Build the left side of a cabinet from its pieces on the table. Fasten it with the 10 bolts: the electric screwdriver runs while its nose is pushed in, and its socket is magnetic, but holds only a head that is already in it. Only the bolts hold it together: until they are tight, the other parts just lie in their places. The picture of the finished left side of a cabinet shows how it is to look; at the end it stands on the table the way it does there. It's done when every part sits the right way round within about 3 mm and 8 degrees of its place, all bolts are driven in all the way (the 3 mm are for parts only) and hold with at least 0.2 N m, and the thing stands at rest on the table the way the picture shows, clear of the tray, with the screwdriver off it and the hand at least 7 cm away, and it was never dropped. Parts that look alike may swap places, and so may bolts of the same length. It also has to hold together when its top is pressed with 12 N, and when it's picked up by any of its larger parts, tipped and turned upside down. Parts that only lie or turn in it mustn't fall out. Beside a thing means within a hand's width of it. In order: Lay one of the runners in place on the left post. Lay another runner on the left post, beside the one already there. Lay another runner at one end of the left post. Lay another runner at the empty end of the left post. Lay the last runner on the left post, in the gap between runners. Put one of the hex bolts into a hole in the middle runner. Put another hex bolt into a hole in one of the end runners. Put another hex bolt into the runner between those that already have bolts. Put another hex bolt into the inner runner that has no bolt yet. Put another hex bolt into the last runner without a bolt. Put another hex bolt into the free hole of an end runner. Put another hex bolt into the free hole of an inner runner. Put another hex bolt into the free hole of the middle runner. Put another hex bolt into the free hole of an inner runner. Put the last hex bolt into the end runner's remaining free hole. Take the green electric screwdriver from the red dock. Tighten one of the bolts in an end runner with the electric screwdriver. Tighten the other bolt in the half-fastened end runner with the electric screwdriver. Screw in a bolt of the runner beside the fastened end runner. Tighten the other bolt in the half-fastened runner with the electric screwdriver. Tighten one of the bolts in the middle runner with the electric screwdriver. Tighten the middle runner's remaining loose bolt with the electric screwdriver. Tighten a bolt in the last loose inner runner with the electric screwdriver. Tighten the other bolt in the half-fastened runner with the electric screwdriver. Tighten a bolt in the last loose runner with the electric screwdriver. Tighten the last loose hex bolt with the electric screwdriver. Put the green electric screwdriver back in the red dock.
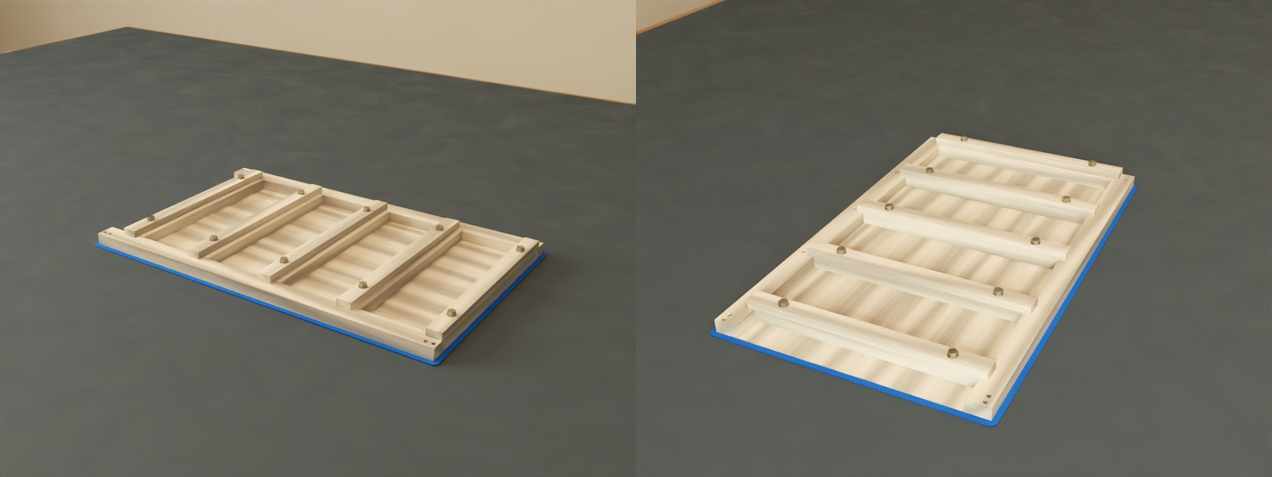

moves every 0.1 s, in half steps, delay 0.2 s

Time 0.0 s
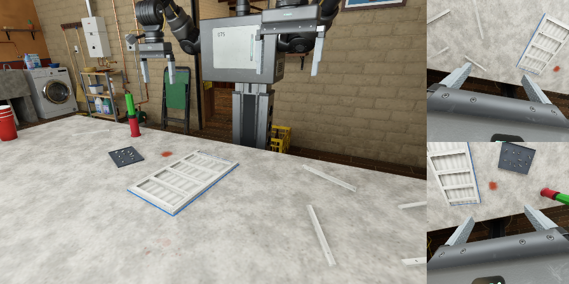C523 R451529458500600500413500549110e433425511 L541517385500600500413500549110e594444416

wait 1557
L501504501501504499460
L509516503501516496460e496494504
L518534507503532491460e492486509
L531556511508554486460e487488507
L540574514514570483464
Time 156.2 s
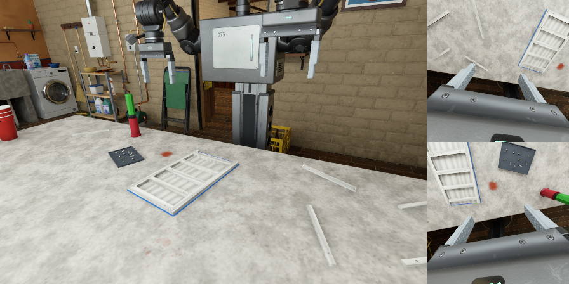C523 R451530458500600500413500549110e433425510 L542519385502600500417501555087e593444416

L545586514518582482500
L545588511521584481500
L548590511525584483500
L548590514528584483500
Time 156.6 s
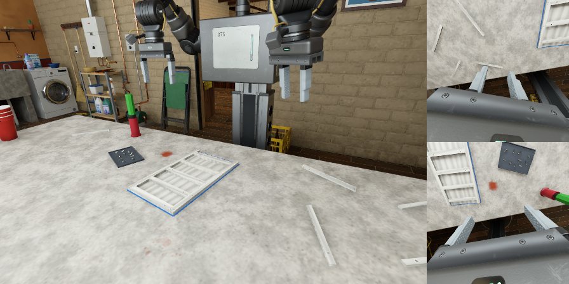C523 R451530458500600500413500549110e433425510 L550534387515599506453502588044e590445415

L547592515532584484500
L544592515537584486500
L545590514540580488500e462562476
L547588512541576490500
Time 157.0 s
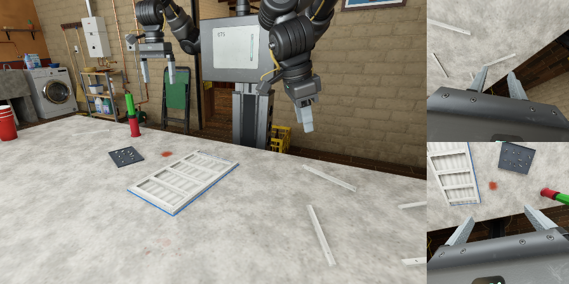C523 R452529458500600500413500549110e433425510 L560553390532594513509484598044e583453411

L545584511542572491500e463570480
L538572510541564493500
L528554508533548496500
L518532504520530497500
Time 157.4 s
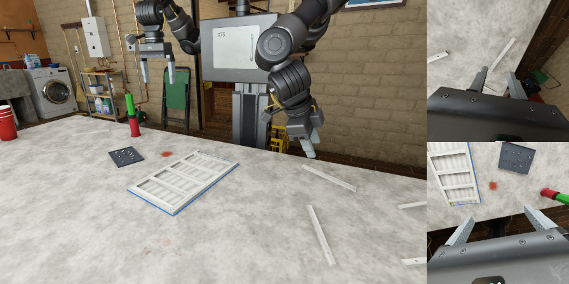C523 R452530458500600500413500549110e433425511 L569570393547586518553456573044e575466407

L511514503
L504504501503504500500
hold
hold
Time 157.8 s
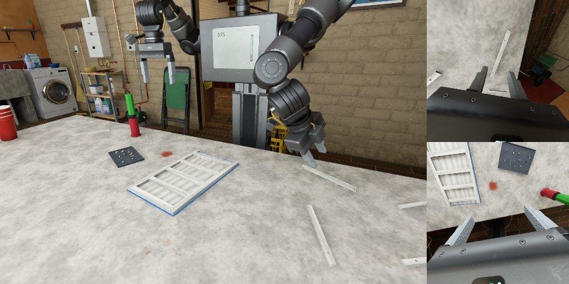C523 R451530458500600500413500549110e433425511 L572576393552583520564447556044e571474405

hold
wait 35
L500500500499500501482
L503506506497502506500
L509514511494502514500
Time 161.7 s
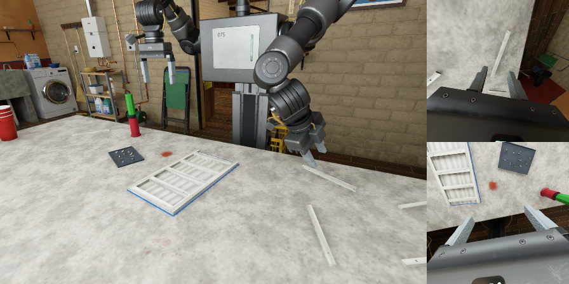C523 R451530458500600500413500549110e433425511 L572576393552583520564447555044e571474405

L519528524490504530500e617506489
L523538534485504544500e672524493
L526546539482504552500e701544507
L524548541482504555500e702562529
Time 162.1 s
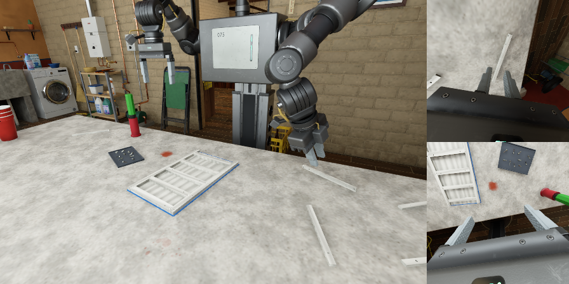C523 R451530458500600500413500549110e433425511 L574580396540590515572459556026e582474404

L520544534483504548500e674566540
L517538525486504537500e635564543
L509530514492502523500e582550531
L504532507496500510500e538542515
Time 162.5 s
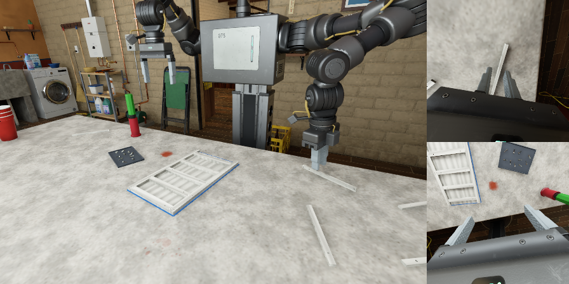C523 R452529458500600500413500549110e433426511 L579589403507600503582493557026e620485408

L500526500
L499520499500500500474
L499508499
hold
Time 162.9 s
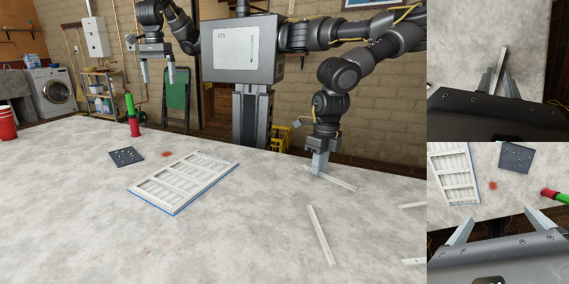C523 R451530458500600500413500549110e433426511 L579595404500600500582500557026e631493412

hold
hold
hold
hold
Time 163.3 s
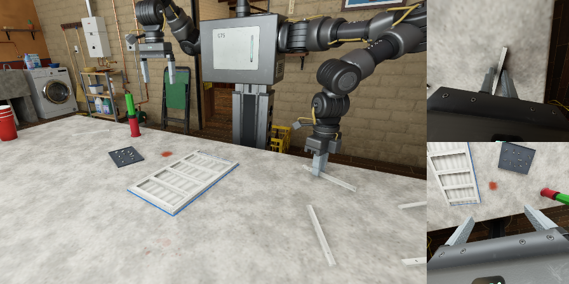C523 R452529458500600500413500549110e433425511 L579596405500600500582500557010e630494411

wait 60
R501500499500502500460 L500498500
R507504496499512496460e486512494 L500490500
R515510490497528494460e470524490 L496480501501498501500
R528520483496550487460 L482468502503486506500
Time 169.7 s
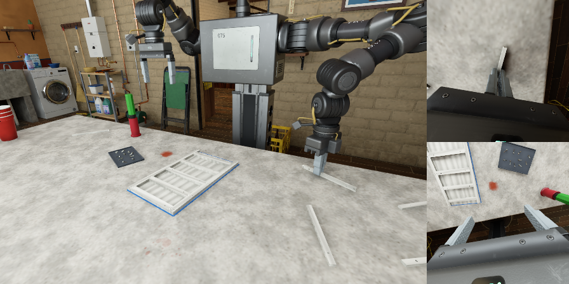C523 R452530458500600500413500550110e433425511 L579595404500600500582500557004e630494411

R539528474496568484460 L462462504507470510500
R546532470497578480460 L434464507513448515500
R549534467498582476470 L411470510520430520500
R551534466500584475500 L395474512527418521500
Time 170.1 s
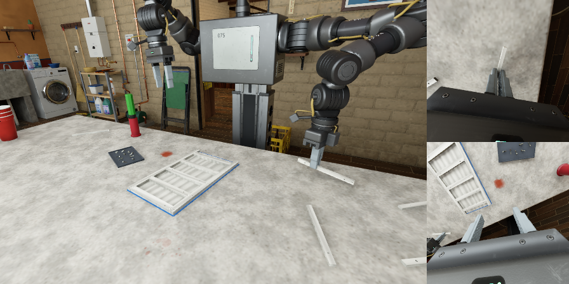C523 R458534453508600496438508578057e427432508 L574589405495600503573502568004e631491412

R551532466504584473500e476550473 L387476515531414522500e472506486
R551532466507584470500 L386476513537414520500
R549532467510584470500 L387476512541416518500
R549534467511584469500 L388474511545418514500
